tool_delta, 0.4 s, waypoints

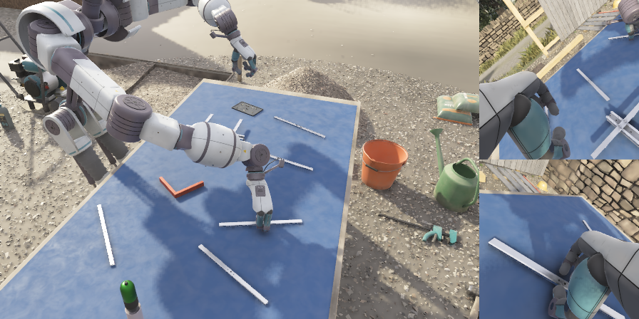R 97 969 927, 0 100 -3, 8 -3 -100, 12, tips 24 36 133, 26 81 135, 9 55 93. L 31 684 1590, 0 100 0, -84 0 55, 13, tips 24 -34 133, 26 -81 136, 9 -54 93. Base. Camera 968, 1 59 81, 100 -2 0

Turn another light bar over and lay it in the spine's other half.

R500500498500501500493t500505500i501494500m500500500 L500499500500500500501t500500500i500500500m500500500 B500500500
